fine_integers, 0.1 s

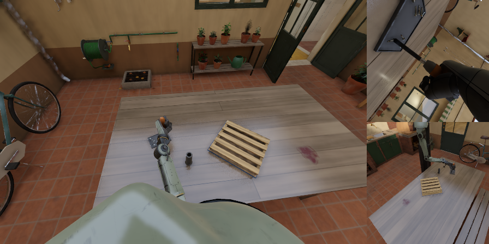R 408 570 152, 97 24 -5, -24 97 -4, 0, tips 44 76 123, 27 49 78, 7 48 78, -13 45 71. Base. Head 50 50. Camera 80 59 845, 41 49 -77, 76 -64 0
40760,57021,15188,-2277,16081,1554,0,4382,7565,12287,2700,4878,7794,708,4807,7777,-1328,4513,7058,0,0,0,8706,8722

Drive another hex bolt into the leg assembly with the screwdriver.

41651,56421,15187,-2474,16002,1663,0,4285,7768,12154,2785,5578,7011,675,5602,7178,-1329,4844,6712,1,-2,-2,8679,8725
